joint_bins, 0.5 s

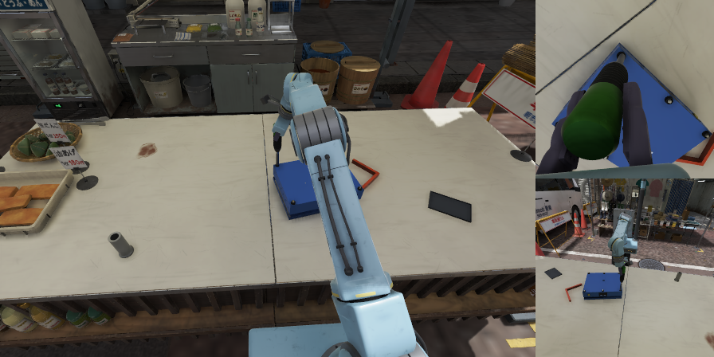R joints -11 60 -19 49 14 74 81, 785 94 258, 20 25 -95, 91 -40 9, 30. Torso joints 577. Base. Camera 20 180 806, 69 -4 -72, -6 -100 0

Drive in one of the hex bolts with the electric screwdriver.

128 128 128 128 128 128 128 0 128 128 128 128
